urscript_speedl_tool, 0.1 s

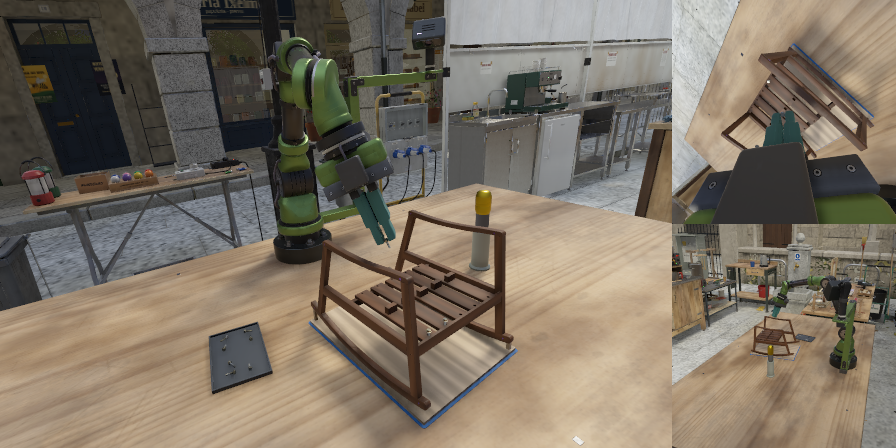R 51 185 451, 35 93 -15, -93 36 11, 6. Camera 416, -3 35 94, 100 9 0

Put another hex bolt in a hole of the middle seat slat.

speedl(in_tool([0.010, -0.111, 0.127, -0.41, 0.11, -1.04]), a=5)
rq_move(255)
